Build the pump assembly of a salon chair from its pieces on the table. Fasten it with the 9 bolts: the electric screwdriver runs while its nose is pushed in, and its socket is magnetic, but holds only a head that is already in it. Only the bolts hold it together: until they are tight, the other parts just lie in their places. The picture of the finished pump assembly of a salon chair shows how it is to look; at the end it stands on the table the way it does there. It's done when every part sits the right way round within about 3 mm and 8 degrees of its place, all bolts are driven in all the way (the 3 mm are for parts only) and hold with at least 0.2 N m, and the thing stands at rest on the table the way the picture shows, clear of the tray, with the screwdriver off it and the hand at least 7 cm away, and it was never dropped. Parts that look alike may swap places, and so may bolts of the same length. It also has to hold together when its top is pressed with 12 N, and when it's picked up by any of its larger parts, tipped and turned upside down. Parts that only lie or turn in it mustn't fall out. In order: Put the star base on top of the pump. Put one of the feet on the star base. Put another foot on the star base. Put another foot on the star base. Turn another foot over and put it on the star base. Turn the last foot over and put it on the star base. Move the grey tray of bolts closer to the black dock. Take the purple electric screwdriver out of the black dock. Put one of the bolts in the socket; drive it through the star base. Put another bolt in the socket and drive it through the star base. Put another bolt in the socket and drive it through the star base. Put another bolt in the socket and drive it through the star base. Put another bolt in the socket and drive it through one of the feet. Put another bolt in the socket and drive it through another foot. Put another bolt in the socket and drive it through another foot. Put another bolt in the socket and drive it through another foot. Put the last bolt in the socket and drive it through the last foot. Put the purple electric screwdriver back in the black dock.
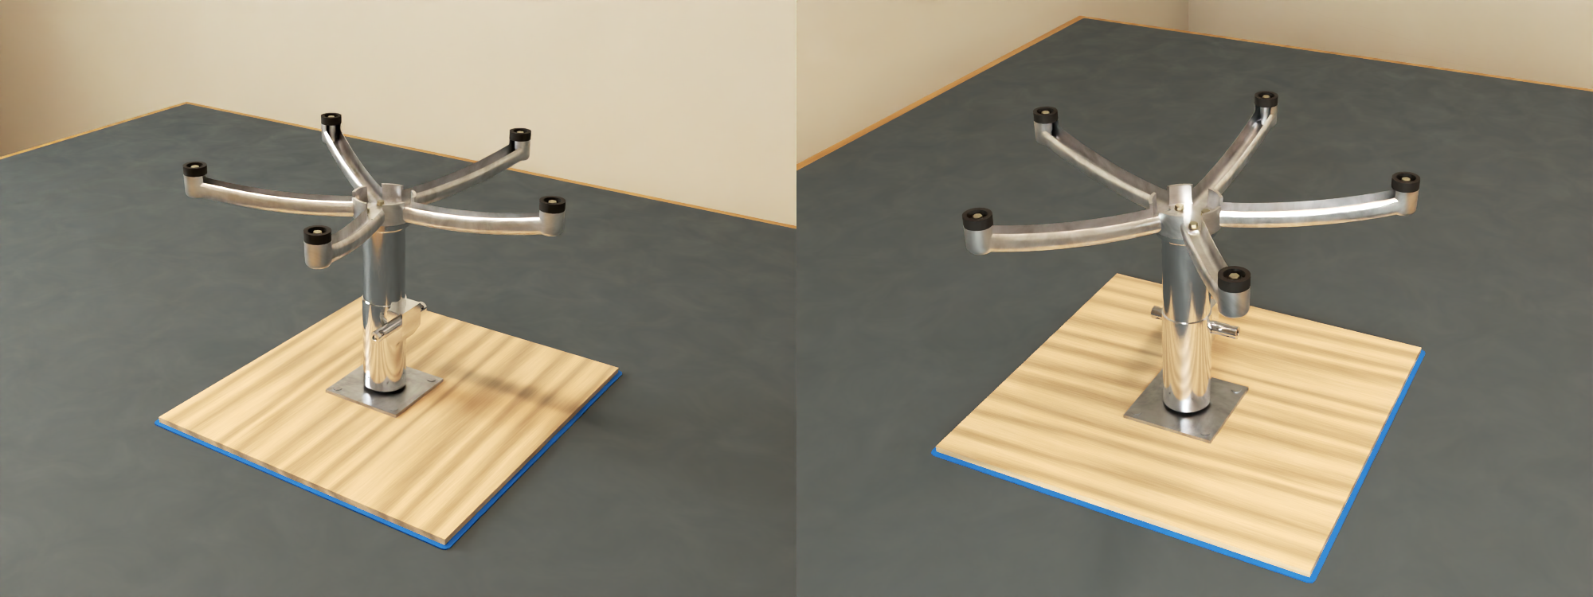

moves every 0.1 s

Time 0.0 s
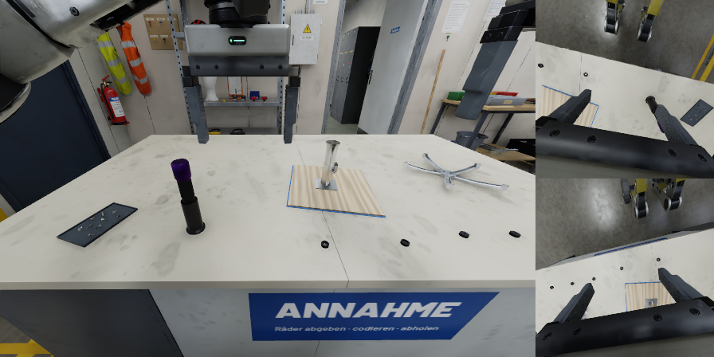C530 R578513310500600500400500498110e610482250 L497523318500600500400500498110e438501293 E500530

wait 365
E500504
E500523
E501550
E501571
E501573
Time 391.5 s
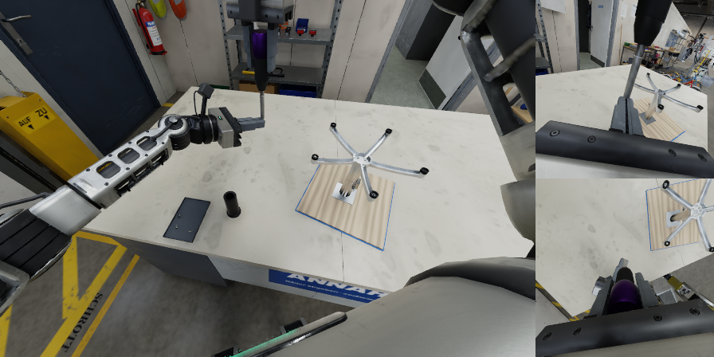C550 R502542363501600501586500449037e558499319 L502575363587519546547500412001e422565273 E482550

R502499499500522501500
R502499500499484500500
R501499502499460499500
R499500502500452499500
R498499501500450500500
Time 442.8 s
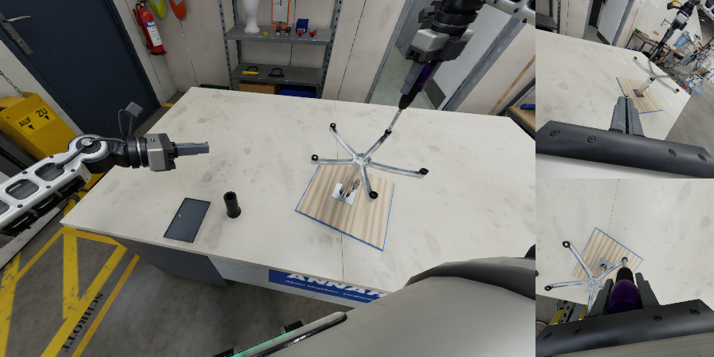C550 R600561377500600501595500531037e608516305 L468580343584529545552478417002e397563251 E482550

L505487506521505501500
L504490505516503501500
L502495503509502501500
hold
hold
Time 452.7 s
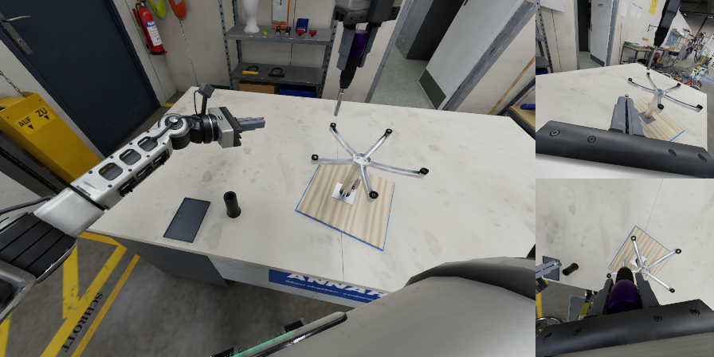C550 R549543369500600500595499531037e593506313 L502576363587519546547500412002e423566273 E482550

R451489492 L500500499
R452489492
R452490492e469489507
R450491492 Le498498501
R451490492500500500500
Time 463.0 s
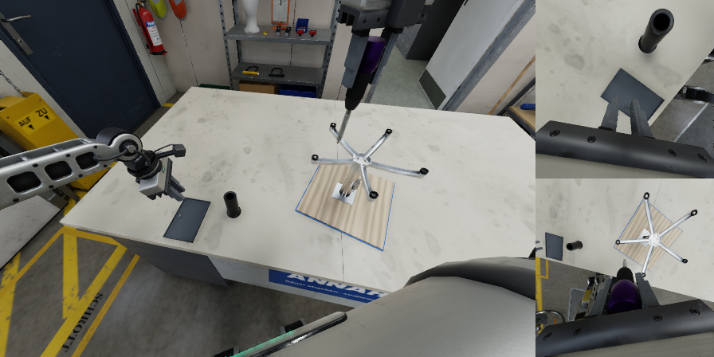C550 R547540335500600501595500532037e606506304 L440620331517598508521505402019e399546264 E482550

R535518467 L472532487491505520500
R533518468 L481531491494503513500
R530517470 L490528495497502507500
R527516474 L498524498
R523514479 L500518500500500500500
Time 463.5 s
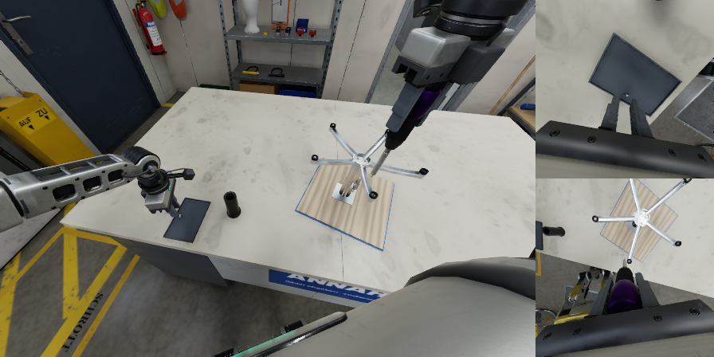C550 R564549319500600500595500532037e622519288 L433635328500600500516500401019e405550268 E482550

R517512484 L500511500
R509511492 L500505500
R503509497
R500505499
hold
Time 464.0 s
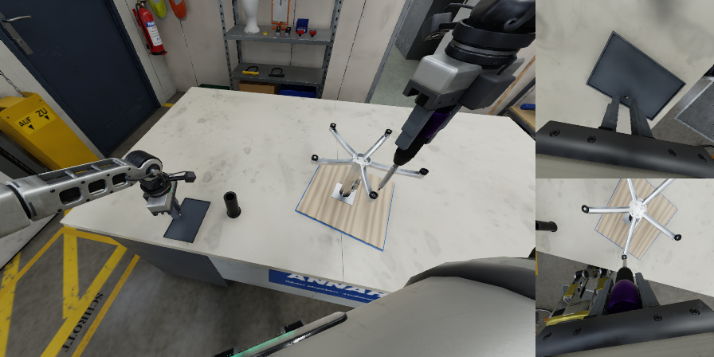C550 R568554316500600500595500532037e626524282 L433637328500600500516500401019e406552268 E482550

hold
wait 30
R500502500 L502503500
R499506500 L504507500
R499509501 L505509500
R499509501 L504509500500501500500
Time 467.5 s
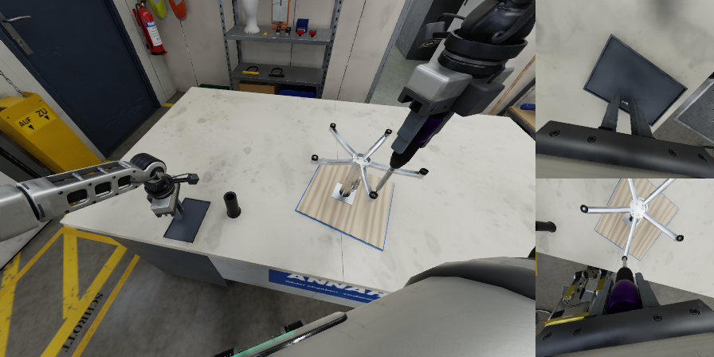C550 R567557316500600500595500532037e626525282 L435640328500600500516500401019e407553269 E482550

R499507500 L502508499
R500505500 L500507499
R500504500 L500504500
R500503500
R500502500 L500501500
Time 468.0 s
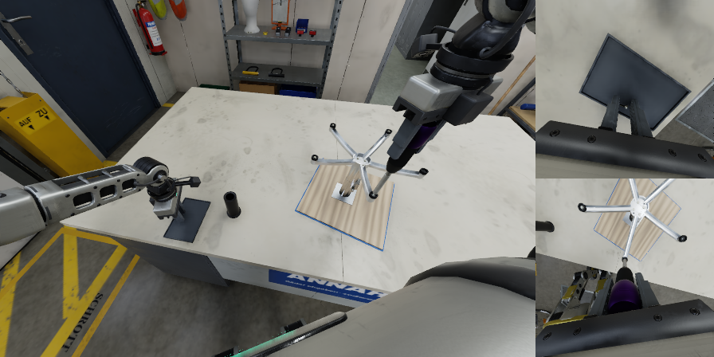C550 R567560316500600500595500532037e627526281 L435642328500600500515500401019e408555269 E482550

R500501500
hold
R499500500
L500501500500500500481
hold
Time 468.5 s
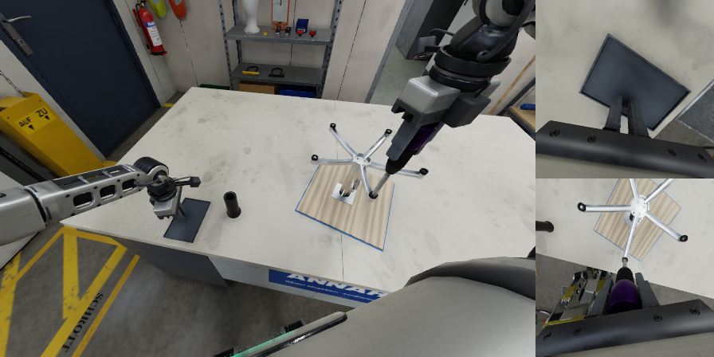C550 R567561316501600500595500532037e627526281 L435642328500600500515500401012e408554269 E482550

hold
hold
hold
hold
L500501500
hold
R500499500
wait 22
L500499500
R499499500 L502492500
L504486500
R499500500 L509490499
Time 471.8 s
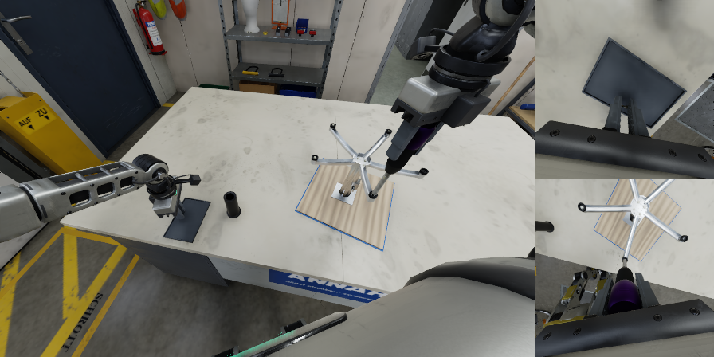C550 R567561316501600500595499532037e627526281 L436639328500600500515500401012e407553269 E482550

L511499498
R500501500 L508506499
R500501500 L504509499
L501508499
L500506500500500500514
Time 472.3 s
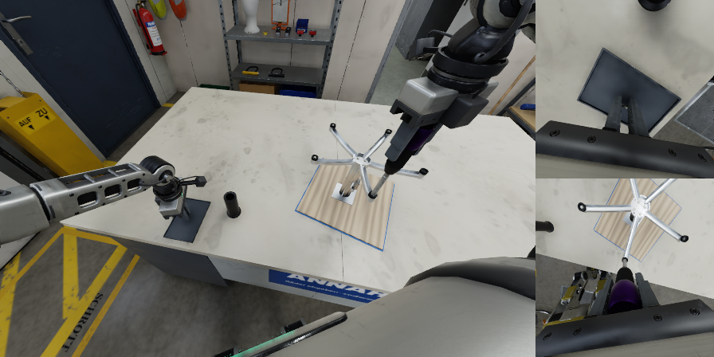C550 R567561316501600500595499532037e627526281 L439642327500600500515500401012e409554270 E482550

L500503500500500500507
L500501500
hold
hold
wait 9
L500496500500502500500
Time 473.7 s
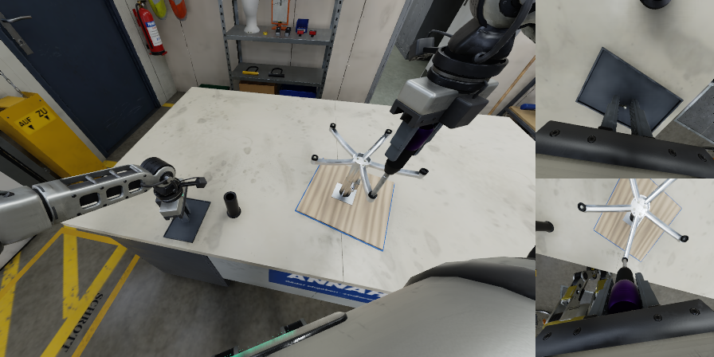C550 R567561316501600500595499532037e627526281 L439642327500600500515500401019e410555270 E482550

R501501500 L500488500500505500500
R502501501 L499485501500513500500
R502501501 L499492501500525500500
R502501501 L499498502500533500490
L499499502500535500500
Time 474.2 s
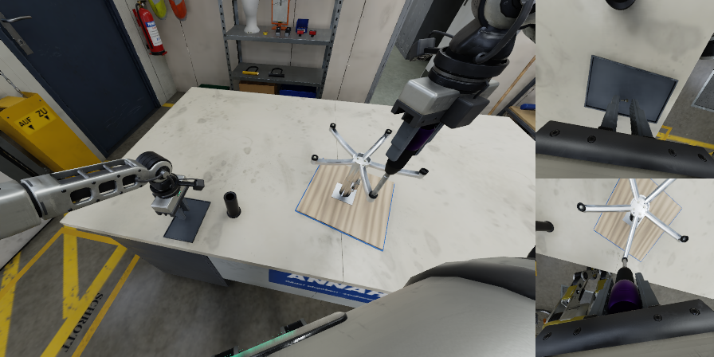C550 R568561316500600500595500532037e627526281 L439638328500600500480500402014e408552270 E482550

R501500500 L499499502500535500500
L499500501500536500500
L499500501500536500500
L499500501500535500500
L499500502500534500500
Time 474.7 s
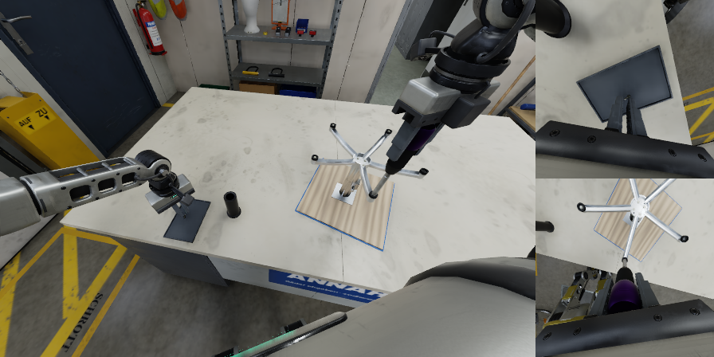C550 R568561316500600500595500532037e627526280 L438638329500600500423500436008e408551271 E482550

L499499502500531500500
L499499501500527500500
L499500501500522501500
L499500501500517501500
L500499501500512500500
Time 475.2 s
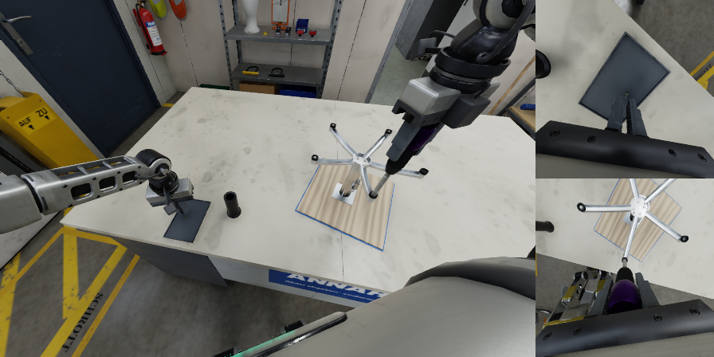C550 R568561316500600500595500532037e627526280 L438637329499600500402499479008e409550271 E482550

L499499500500507500500
L499500500
hold
hold
hold
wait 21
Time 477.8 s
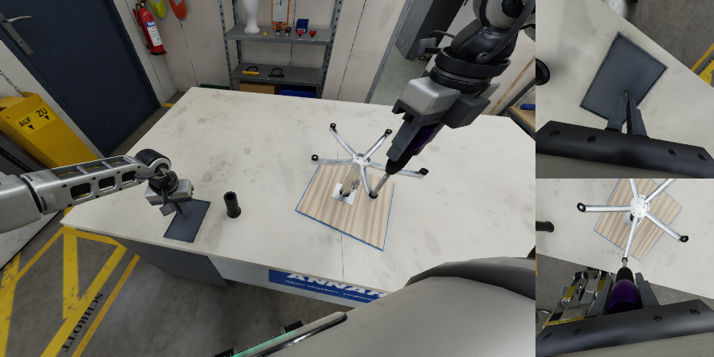C550 R568561316500600500595500532037e627526280 L437637329499600500401499485008e409550271 E482550

R500501500 L500506501500503500500
R499503500 L500512502500505500500
R499506500 L500513501500504500500
R500508500 L500510500
R500507500 L500506500
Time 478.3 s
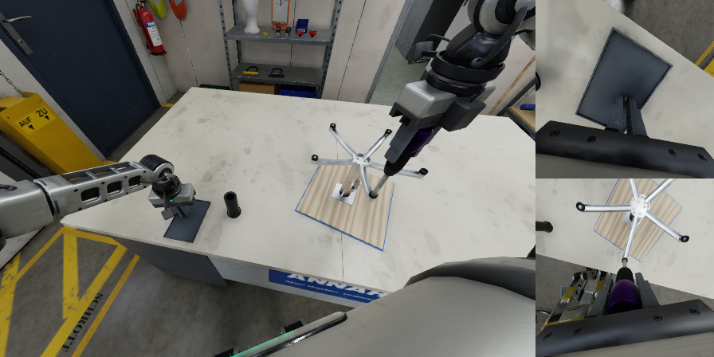C550 R567562316501600500595499532037e627526281 L437642330500600500400500490008e411553272 E482550

R500507500
hold
R500508500
hold
hold
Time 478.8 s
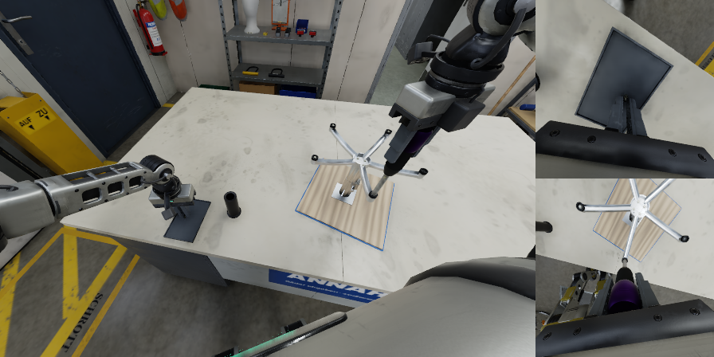C550 R567563316501600500595499532037e627526281 L437642330500600501400500490008e411553272 E482550

R500508501
hold
hold
hold
hold
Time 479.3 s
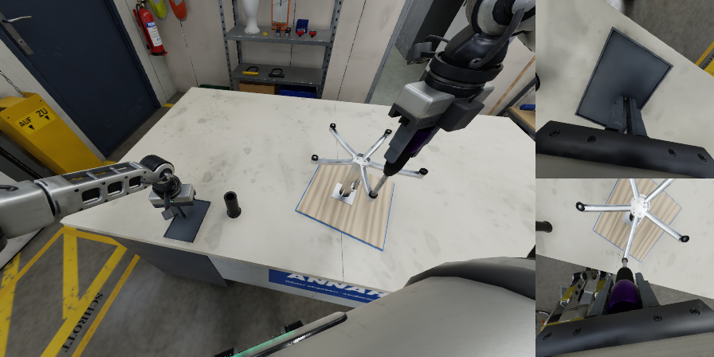C550 R567563316501600500595499532037e627526281 L437642330500600500400500490008e411553272 E482550

hold
hold
hold
R501508500
hold
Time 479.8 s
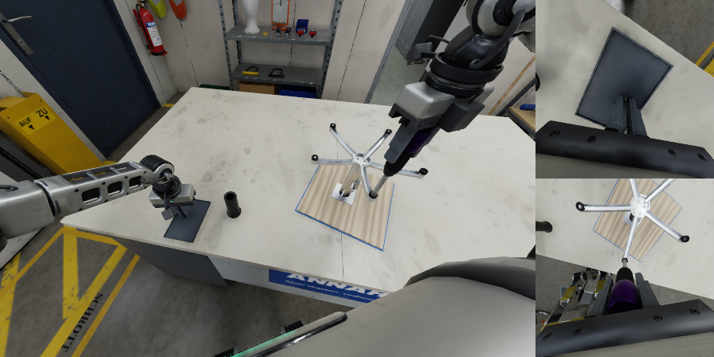C550 R567563316501600500595499532037e627526281 L437642330500600501400500490008e411553272 E482550

hold
hold
hold
hold
R500508501
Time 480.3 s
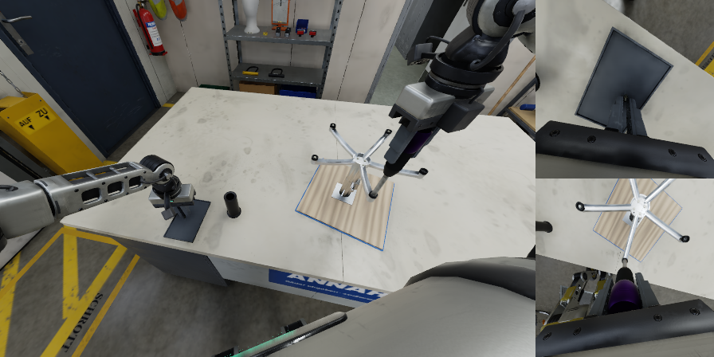C550 R567563316501600500595499532037e627526281 L437642330500600500400500490008e411553272 E482550

hold
hold
hold
hold
hold
